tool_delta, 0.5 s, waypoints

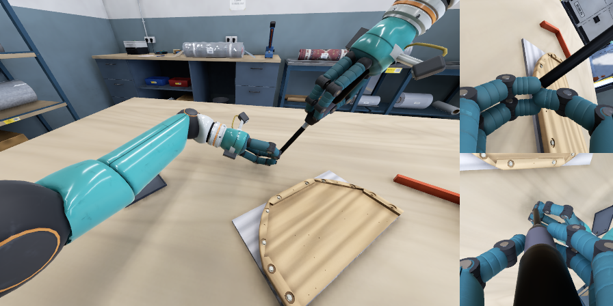R 181 113 299, -47 88 5, -77 -37 -52, 19, tips 0 -17 144, 12 19 146, -12 19 145. L 120 237 302, 93 32 -17, 13 -74 -66, 0, tips 0 5 129, 12 -4 130, -12 -3 130. Base. Head 12 36. Camera 297, 0 59 81, 100 0 0

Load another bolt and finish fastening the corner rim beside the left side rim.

R502501500499497555485t500529484i500474488m500479491 L501501500500500500501t500498499i500503498m500501499 B500500500 E500500
